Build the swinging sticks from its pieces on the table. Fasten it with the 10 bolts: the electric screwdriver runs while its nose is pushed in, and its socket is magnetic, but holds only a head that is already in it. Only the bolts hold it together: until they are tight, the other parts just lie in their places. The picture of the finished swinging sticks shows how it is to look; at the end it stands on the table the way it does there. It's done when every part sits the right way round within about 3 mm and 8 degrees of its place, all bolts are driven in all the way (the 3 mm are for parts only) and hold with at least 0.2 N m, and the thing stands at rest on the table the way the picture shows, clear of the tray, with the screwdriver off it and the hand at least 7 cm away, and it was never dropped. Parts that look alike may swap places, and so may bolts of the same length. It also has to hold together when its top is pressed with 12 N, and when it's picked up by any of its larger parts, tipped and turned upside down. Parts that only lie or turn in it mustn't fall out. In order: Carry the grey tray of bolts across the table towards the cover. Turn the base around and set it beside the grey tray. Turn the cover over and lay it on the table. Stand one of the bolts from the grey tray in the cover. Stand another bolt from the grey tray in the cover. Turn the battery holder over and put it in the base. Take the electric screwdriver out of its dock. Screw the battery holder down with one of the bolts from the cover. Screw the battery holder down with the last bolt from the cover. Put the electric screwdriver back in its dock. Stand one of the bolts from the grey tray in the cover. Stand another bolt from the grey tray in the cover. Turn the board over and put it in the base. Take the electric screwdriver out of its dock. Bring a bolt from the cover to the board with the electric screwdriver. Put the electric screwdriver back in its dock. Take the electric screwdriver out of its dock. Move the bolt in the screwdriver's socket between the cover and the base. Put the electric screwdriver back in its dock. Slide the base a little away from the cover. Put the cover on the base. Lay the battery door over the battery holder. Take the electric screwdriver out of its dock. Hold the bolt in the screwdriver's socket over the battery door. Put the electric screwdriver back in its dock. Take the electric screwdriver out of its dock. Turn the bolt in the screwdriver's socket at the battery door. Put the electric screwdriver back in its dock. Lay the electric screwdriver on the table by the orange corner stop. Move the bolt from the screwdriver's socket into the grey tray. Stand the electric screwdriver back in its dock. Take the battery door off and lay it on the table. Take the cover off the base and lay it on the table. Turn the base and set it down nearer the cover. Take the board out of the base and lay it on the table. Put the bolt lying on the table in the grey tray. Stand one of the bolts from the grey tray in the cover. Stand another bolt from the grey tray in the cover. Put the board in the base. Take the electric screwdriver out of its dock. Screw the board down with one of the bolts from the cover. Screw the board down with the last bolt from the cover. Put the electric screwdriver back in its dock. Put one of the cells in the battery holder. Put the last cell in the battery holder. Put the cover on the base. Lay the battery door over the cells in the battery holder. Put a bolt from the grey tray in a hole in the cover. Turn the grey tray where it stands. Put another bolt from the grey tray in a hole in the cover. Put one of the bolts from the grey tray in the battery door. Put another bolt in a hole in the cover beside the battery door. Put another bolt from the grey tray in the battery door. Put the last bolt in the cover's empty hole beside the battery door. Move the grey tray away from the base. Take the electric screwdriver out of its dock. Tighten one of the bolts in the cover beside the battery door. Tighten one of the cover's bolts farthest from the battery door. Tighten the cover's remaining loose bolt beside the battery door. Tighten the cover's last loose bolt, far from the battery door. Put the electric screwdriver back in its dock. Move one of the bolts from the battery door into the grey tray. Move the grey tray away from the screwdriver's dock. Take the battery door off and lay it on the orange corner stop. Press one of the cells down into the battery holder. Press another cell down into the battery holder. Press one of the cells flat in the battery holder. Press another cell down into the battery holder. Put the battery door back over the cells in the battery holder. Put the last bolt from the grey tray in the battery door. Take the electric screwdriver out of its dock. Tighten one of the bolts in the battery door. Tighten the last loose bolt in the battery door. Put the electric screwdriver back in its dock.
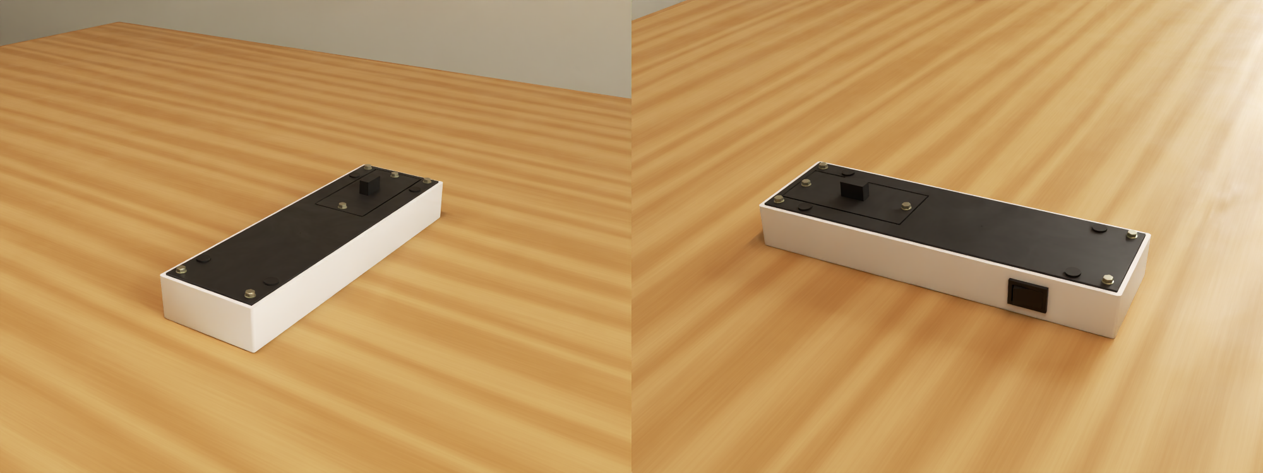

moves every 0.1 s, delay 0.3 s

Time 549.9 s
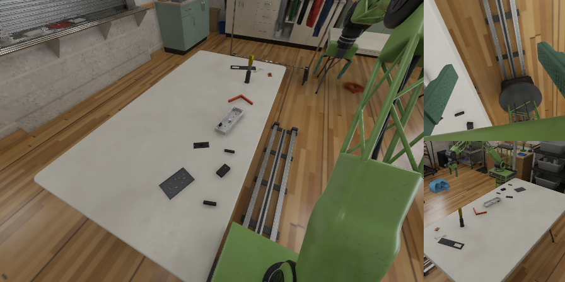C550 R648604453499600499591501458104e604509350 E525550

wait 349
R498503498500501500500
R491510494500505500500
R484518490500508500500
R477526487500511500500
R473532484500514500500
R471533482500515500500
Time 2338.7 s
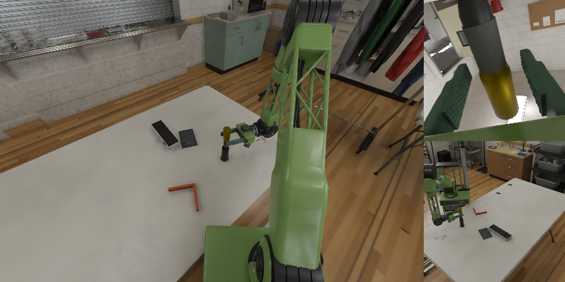C548 R511643385406499465535498406062e569527396 E502548

R500500500499500500460
R499500500499500500460
R500500500500500500460
R500500500501500500460
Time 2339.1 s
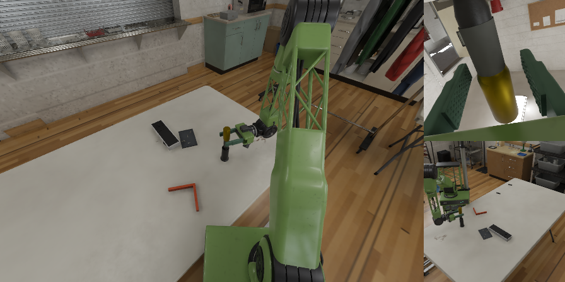C548 R510643385406499465535497406061e568527396 E502548

hold
hold
hold
hold
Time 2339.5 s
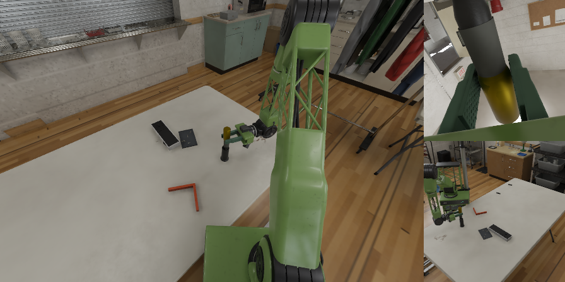C548 R510643385406499465535497406034e568527396 E502548

hold
hold
hold
hold
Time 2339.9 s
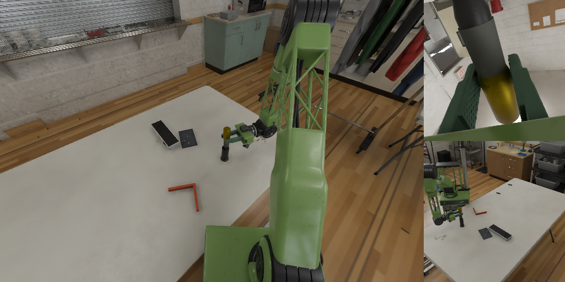C548 R510643385406499465535497406034e568527396 E502548

hold
hold
R500496500
R500492499
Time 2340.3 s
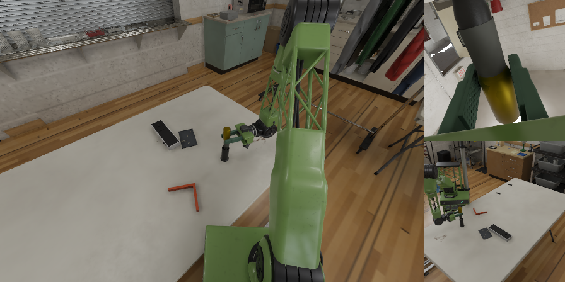C548 R510643385406499465535497406034e568527396 E502548

R500488499
R500487500
R500482500
R499477500
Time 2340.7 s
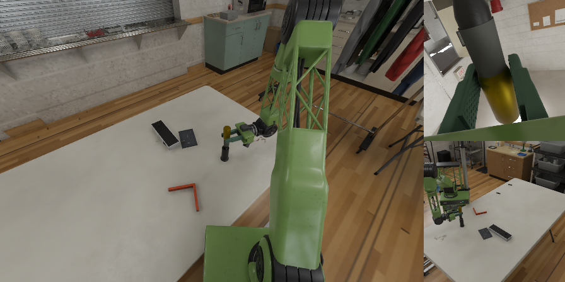C548 R510641385406499465535497406034e568526395 E502548

R499473500
R500470501
R500469501
R500469500
